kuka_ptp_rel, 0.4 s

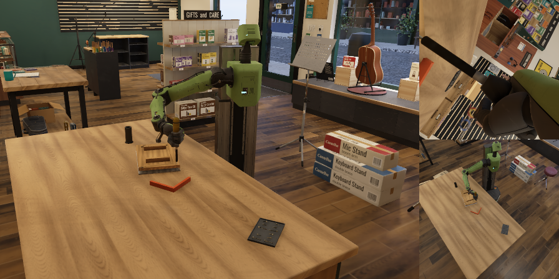R joints -12 72 90 24 -21, 567 -471 165, 97 -25 -5, 25 97 -4, 0, tips 35 64 103, 20 37 69, 5 36 68, -10 33 62. Torso joints 586. Base. Camera 2126 -595 750, -92 17 -34, 18 98 1

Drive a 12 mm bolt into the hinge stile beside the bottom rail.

PTP_REL {A1 -0.06, A2 -0.12, A3 -0.02, A4 0.04, A5 -0.13}
